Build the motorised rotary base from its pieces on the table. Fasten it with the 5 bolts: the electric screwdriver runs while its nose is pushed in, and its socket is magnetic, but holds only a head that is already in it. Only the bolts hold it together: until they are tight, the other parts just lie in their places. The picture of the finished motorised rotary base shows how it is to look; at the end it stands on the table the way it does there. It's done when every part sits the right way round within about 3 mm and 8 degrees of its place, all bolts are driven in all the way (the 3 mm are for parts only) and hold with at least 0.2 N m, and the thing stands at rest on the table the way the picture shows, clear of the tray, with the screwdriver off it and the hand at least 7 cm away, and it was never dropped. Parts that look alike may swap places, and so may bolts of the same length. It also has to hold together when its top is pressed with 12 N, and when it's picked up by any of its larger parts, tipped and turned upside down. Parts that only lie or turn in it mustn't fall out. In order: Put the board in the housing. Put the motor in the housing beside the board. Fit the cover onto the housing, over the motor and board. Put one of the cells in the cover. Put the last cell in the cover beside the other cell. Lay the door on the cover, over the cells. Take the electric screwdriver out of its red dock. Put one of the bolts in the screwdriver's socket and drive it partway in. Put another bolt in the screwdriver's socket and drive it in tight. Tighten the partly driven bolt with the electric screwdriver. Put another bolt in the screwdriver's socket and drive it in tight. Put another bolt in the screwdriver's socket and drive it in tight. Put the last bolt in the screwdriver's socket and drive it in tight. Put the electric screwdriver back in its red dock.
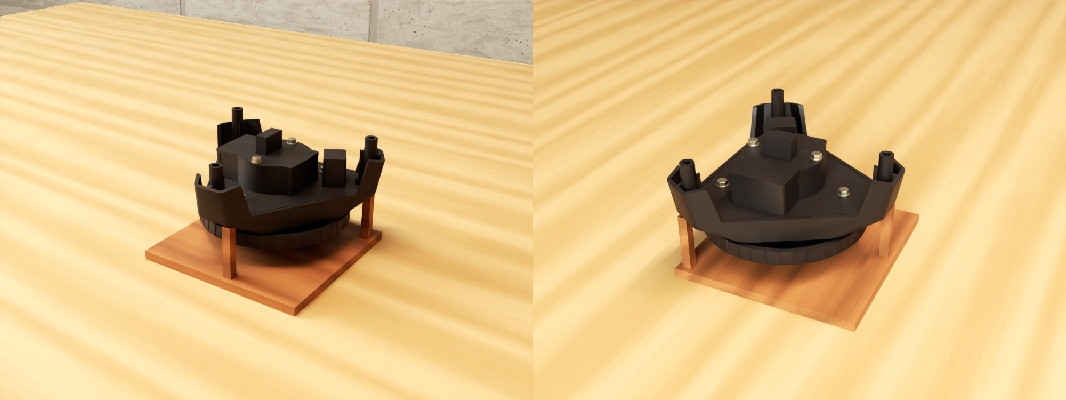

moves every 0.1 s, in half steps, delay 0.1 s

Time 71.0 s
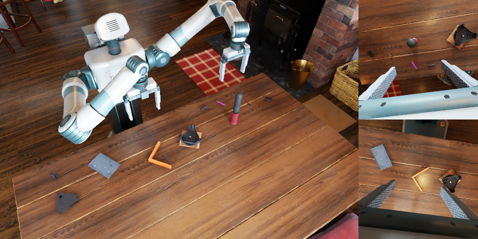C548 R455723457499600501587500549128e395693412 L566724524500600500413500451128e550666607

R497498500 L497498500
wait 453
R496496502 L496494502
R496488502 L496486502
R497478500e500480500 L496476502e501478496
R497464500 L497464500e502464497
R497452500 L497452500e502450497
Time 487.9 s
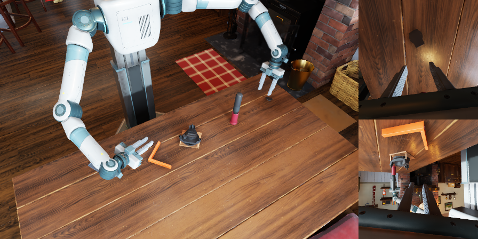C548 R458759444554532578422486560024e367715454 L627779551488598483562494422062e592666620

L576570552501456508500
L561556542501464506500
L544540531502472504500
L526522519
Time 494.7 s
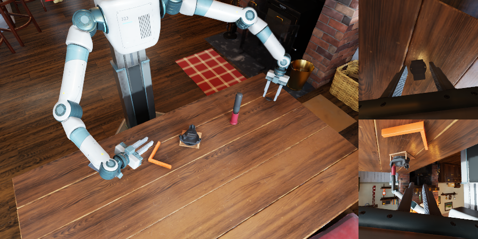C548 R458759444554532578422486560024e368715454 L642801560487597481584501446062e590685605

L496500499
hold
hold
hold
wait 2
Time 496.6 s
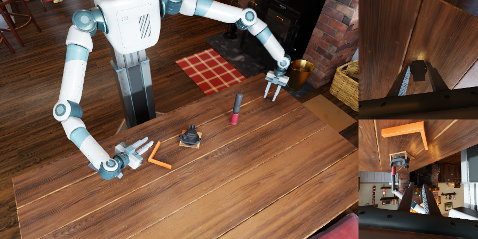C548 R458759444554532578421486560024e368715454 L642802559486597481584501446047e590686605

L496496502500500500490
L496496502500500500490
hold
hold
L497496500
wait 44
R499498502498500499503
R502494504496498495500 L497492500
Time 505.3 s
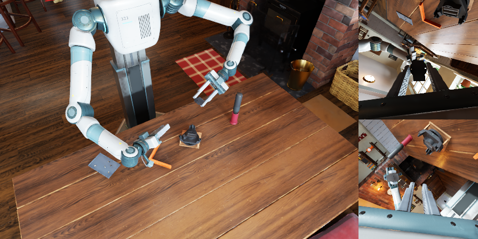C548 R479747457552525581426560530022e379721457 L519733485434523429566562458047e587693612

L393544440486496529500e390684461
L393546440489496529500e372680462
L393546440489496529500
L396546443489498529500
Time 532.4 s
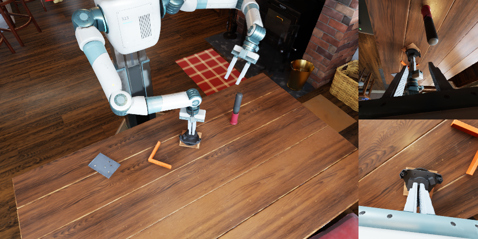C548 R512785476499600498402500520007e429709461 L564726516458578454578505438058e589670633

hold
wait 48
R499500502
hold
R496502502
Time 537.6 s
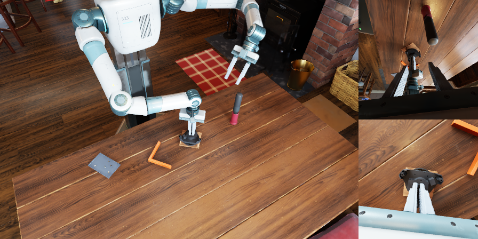C548 R512786476500600498402500520007e429709461 L564726516458578454578505438058e589670633

R496502502
R496502502
R497502500
R497502500
R497498500
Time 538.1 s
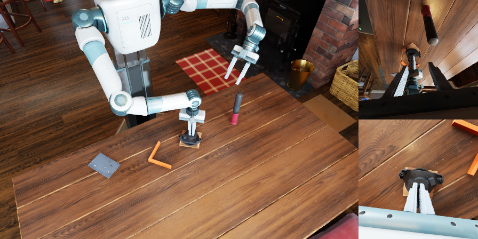C548 R512787476500600498402500520007e429710461 L564726516458578454578505438058e589670633

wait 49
R497496500
R497494500
hold
hold
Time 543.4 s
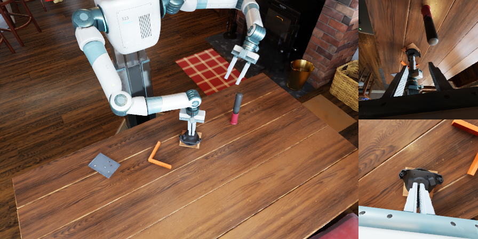C548 R512787476500600498402500520007e429710461 L564726516458578454578505438058e589670633

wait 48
R498498499
R498500499
hold
R497502500
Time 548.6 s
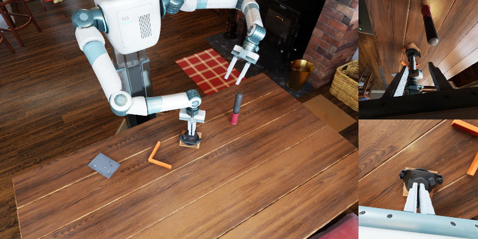C548 R512786476500600498402500520007e429709461 L564726516458578454578505438058e589670633

hold
R497502500
hold
R497498500
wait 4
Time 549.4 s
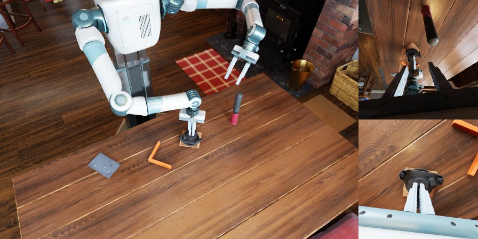C548 R512787476500600498402500520007e429710461 L564726516458578454578505438058e589670633

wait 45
R497498500500500500514
R497498500500500500507
hold
hold
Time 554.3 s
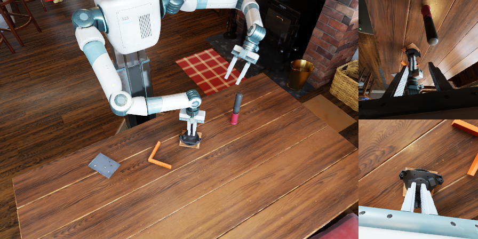C548 R512787476500600498402500520014e429710461 L564726516458578454578505438058e589670633

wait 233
L497498500500500500506
R499494502 L499500502498504496500
R497486500500500500496 L499502502494510491500
R491476499 L501506506488522482500
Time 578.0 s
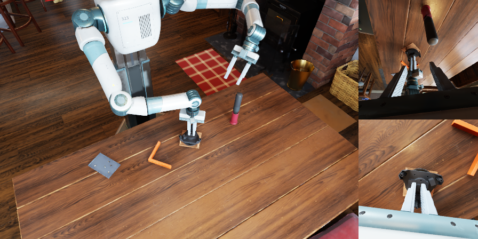C548 R512787476499600498402500520014e429710461 L564727516458578454578505437064e589670633

R480466493501498498500 L506512509481536469500
R457466484501496498500 L509518511476548458500
R431472473500494500500 L512522511472558450500
R406484462500494500500 L512522511471562447500
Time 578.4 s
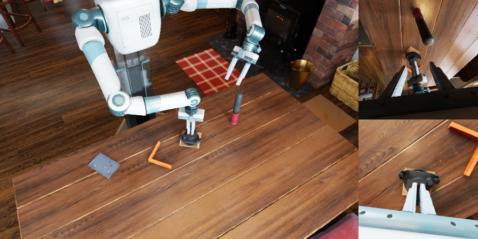C548 R510783475500600499402500519010e426708459 L565729517461579453566488425064e589670634

R391492453502494501500 L512522511471562447500
R383500450502492501500 L513522512474562447500
R380506451502492501500 L515522513475564445500
R379510450502492501500 L515522513476566444500
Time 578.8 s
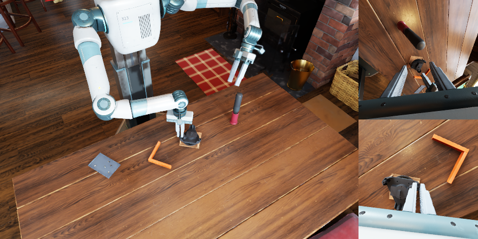C548 R494781468500600499401500515010e410707452 L568733519469582453529461413064e588669636

R375512447502492501500 L515524513476568444500
R375512447502492501500 L515524513479570443500
R375512447500492500500 L515524513480570442500
R375512447500492500500e382478489 L514524515483570441500
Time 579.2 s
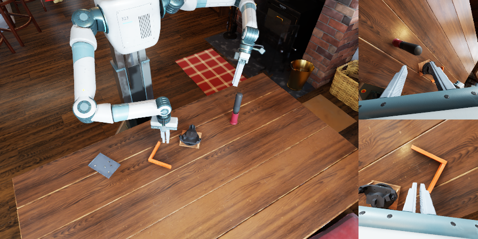C548 R475783459500600499401500510010e390706448 L571737521477584452482447417064e587668638

R372514448500492500500 L515526513483570441500
R374514449502492501500 L513532512486568443500
R376514450502492501500 L513542512488566445500
R377514449502492501500 L513562512490566446500
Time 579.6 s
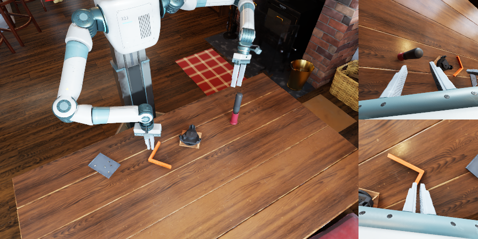C548 R455785450500600500400500506010e370703447 L573742523485586451436454439064e587668639

R375514447500490500500 L515582513492568445500
R375516447500490500500e399468514 L515598513492568445500
R377518449500492500500 L513604512494566447500
R380520448500492500500 L512592511497556453500
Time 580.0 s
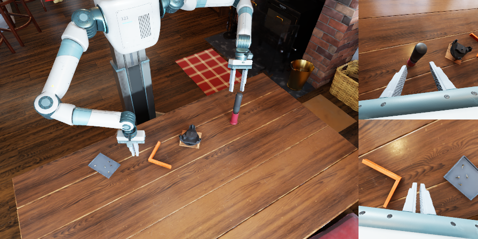C548 R435788442500600500400500501010e352698449 L576754525493587451407476471064e586671639

R381526449502492501500 L509572509498542462500
R385532452502492501500 L505546506500528476500
R387536451500492500500 L502522504499514487500
R403532460500494500500 L500508503
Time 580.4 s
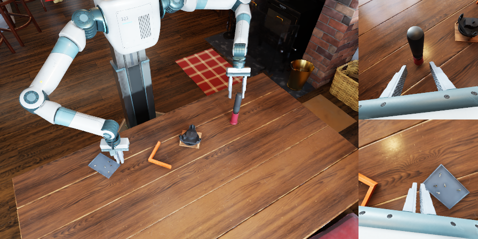C548 R416792433500600501400500496010e338694452 L578767526499587450400498498064e586676638

R426526469
R454516482
L499498502
R490502497
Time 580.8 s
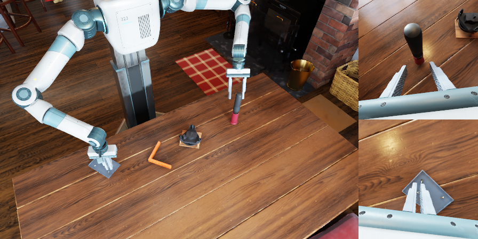C548 R403797428500600501400500494010e331693456 L578768526500587450400500500064e586677638

hold
hold
hold
R499498502500498500500
hold
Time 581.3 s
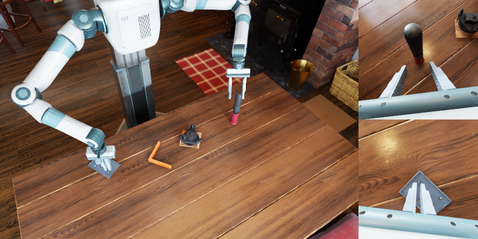C548 R401797427500600501400500494010e330693456 L578768526500587450400500500064e586677638

hold
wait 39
L498500496
L498504489e504508484
Re505494496 L496506478
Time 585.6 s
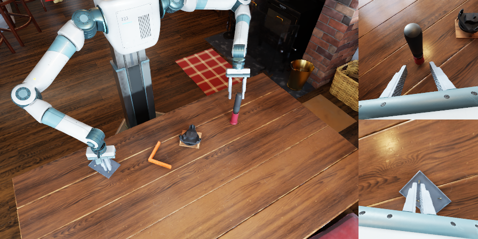C548 R401797427500600501400500493010e330693456 L578768526500587450400500500064e586677638

L497508466
L498512459
L497514453
L496514450498502499500
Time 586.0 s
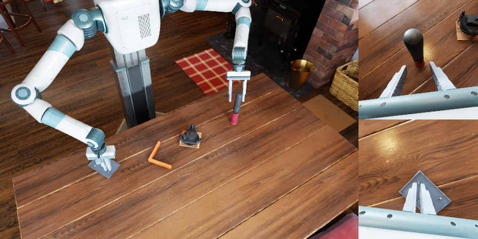C548 R401797427500600501400500493010e331692456 L578770521500587450400500500064e587680633

L496512450
L498512454
L498512459
L499508467
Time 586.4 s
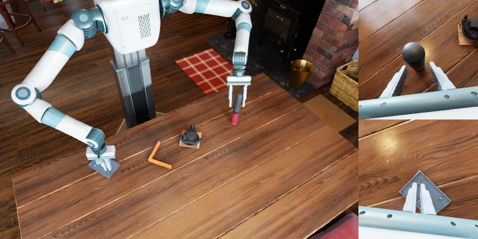C548 R401797427500600501400500493010e331692456 L578772513500587450400500501064e587685627

L499504477
hold
L499500494
hold
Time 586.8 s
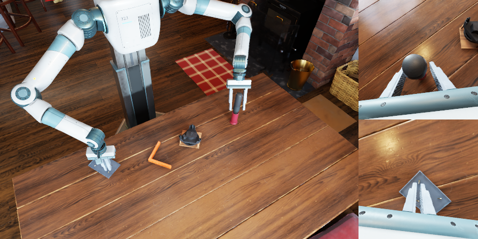C548 R401797427500600501400500493010e331692456 L578774508499586450400500501064e587689623

hold
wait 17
L499498502501500498460
L499498502501500498460
L499498502500500500460
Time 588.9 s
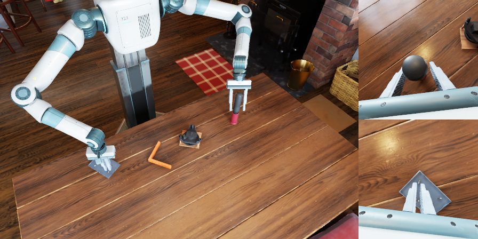C548 R401797427500600501400500493010e331692456 L578774508500587450400500501064e587689622

L500498503500500500463
hold
hold
hold
hold
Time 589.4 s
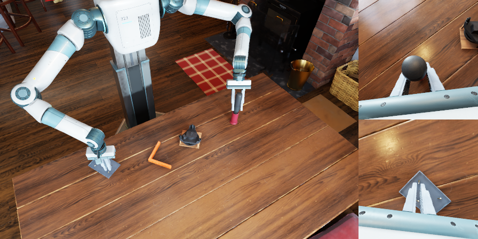C548 R401797427500600501400500493010e331692456 L578774508500587450400500501037e587689622

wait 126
R499500502
R499502502
R498506503
R499508504
R498510506500498500500
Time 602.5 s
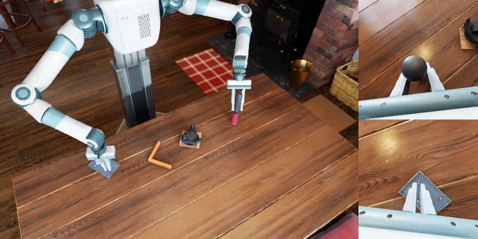C548 R401798427500600501400500493010e331692456 L578774508499587450400500501037e587689622

R497510505
R497510505497498500500
R498512503497498500500
R499512502
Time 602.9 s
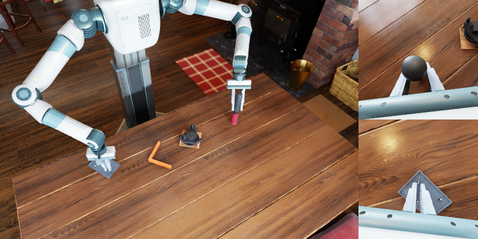C548 R401800428500600501400500492010e331693456 L578774508499587450400500501037e587689622

R499512502
R499512502
R499512502
R499510502
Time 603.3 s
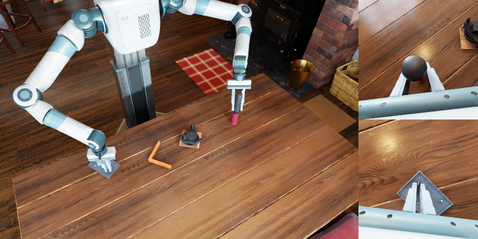C548 R401802428500600500400500491010e331694456 L578774508499587450400500501037e587689622

R499508502
R499498502 L499498502500500500500
hold
hold
hold
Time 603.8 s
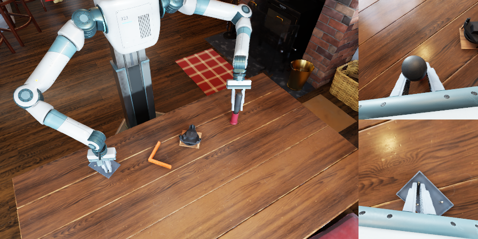C548 R401803428500600500400500491010e332694456 L578774508499587450400500501037e587689622

hold
hold
hold
hold
hold
hold
hold
hold
hold
hold
hold
R499498502500500500491
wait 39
R500496500 L499494502
R500492500 L499490502
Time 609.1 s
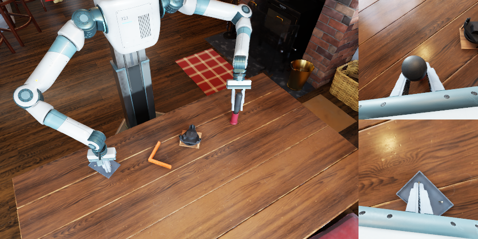C548 R401803428499600500400499491002e332694456 L578774508499587450400500501037e587689622

R503482502501498498500 L499476502
R506470505502494497500 L499458502
R523462512505482489500 L498434503
R544458517511466481500 L495418504
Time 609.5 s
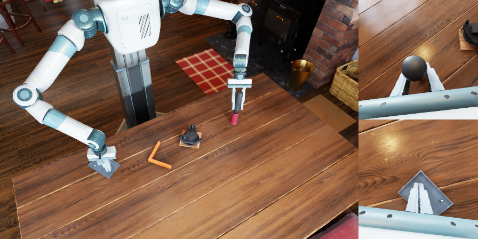C548 R402800428501600501401501489002e331693456 L578770508499587450400500501037e587688623

R566458525515452472500 L496408502
R579460530516440464500 L497404500
R590464535514434456500 L492408497501504498500
R596462537511430451500 L480414490503510500500
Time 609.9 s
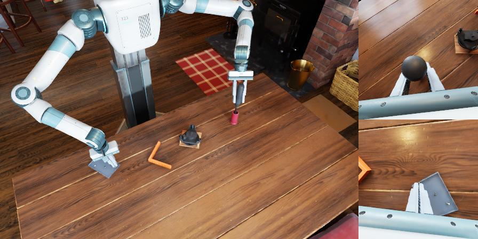C548 R410794431512599509406514468002e331692455 L578758508500587450400500501037e589682625

R600466540508430447500 L454432479505520496500
R601468538504430444500 L428454466509534494500
R599476537500432441500 L402474454512546494500
R594480533497436439500 L388484447515552493500
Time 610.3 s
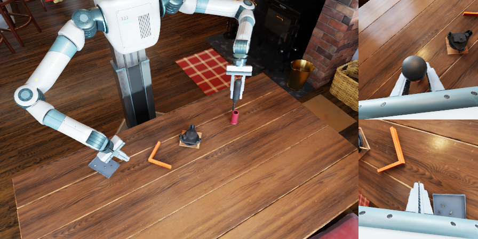C548 R428788438535590525438542434002e333694455 L570747504495588454401502513037e590681621

R593484535494440437500 L379490443513556495500e499534374
R593484535491442434500 L376492443512560497500
R594484538485444432500 L376494443510560497500
R592484536483448431500 L376494443508560499500
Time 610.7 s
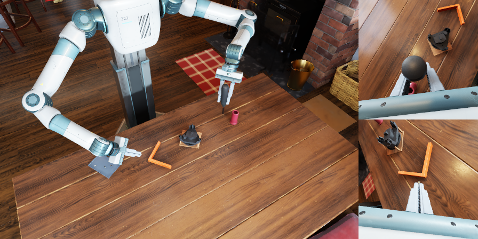C548 R444786443554575538481555419002e338702456 L551746495485592464410502544037e590686602

R592486536480452429500 L376494443507560500500
R593484535478456428500 L376492443505562503500
R595484536475460425500 L376492443502562504500
R595482536473464421500 L375492445501560506500
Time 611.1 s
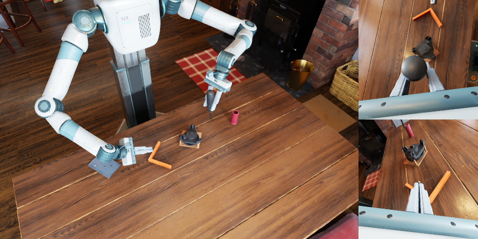C548 R457784448567558547519547414002e346714460 L534746486475593474427500568037e586691581

R590484535472468423500 L378492447500558507500e453512377
R586484535472474429500 L381492449499556509500
R580488536476482441500 L384492449496556509500
R575490539483488456500 L382492448495556511500
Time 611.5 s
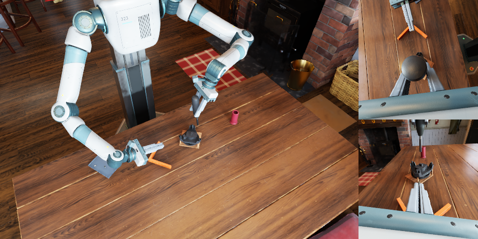C548 R474782454578533554552515416002e357727466 L512745476463592486457497590037e579693561

R568492542488494472500 L384492446493556513500
R561494542 L385490447492554514500
R549496535 L402490454492546514500
R536498526 L424492465493534513500
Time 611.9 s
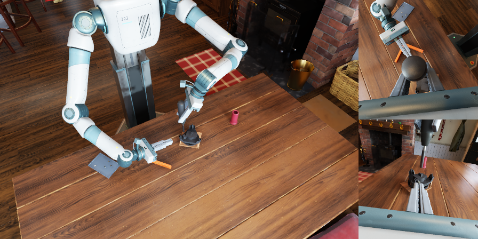C548 R485781460580524555557501418002e366734470 L493745467454589496488498599037e568696544

R523498516 L454494479495520506500
R512498511 L476494493
L493494500497504500500
hold
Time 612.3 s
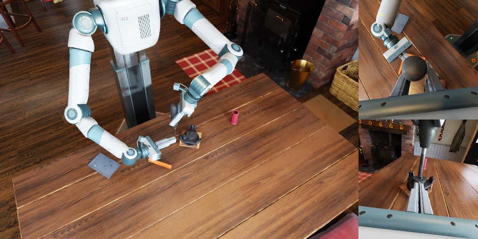C548 R489781463580523555556501417002e369735471 L486745463450587500500500600037e562697536

hold
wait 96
L499498502
L499500502
L499504502
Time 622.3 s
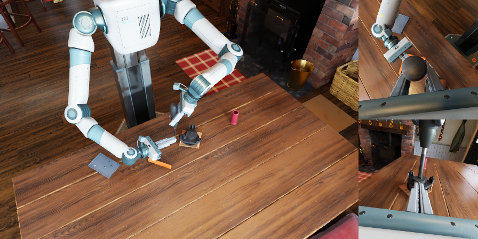C548 R489781463580523555556501417002e369735471 L485744463450587500500500600037e561697536

L499506502
L499510502
L499510502
R499496502 L499508502
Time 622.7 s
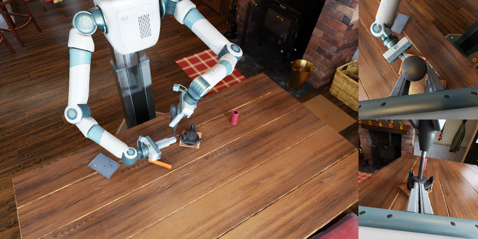C548 R489781463580523555556501417002e369735471 L485746463450587500500500600037e561698536

L499504502
L500502503
L500500503
hold
